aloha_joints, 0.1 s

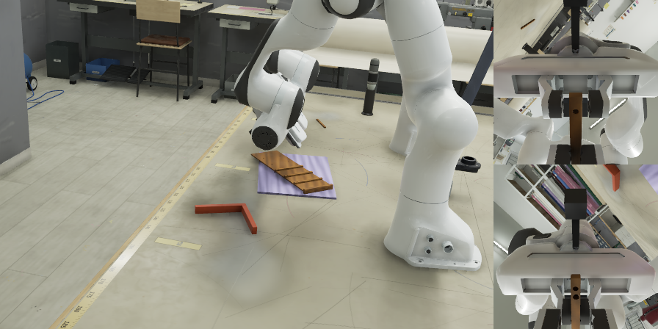R joints 4 23 13 138 103 80 -30, 475 -39 178, 0 100 0, -67 0 -74, 22. L joints -14 25 37 138 104 70 -32, 457 -2 194, -1 -100 1, 67 0 74, 7. Camera 202 1715 701, 19 -91 -37, -97 -23 7
[-0.247, 0.431, 0.646, 2.416, 1.820, 1.225, -0.550, 0.08, 0.063, 0.397, 0.225, 2.408, 1.801, 1.396, -0.515, 0.27]

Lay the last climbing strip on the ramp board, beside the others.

[-0.236, 0.409, 0.634, 2.407, 1.771, 1.171, -0.460, 0.00, 0.021, 0.380, 0.188, 2.435, 1.733, 1.430, -0.508, 0.27]
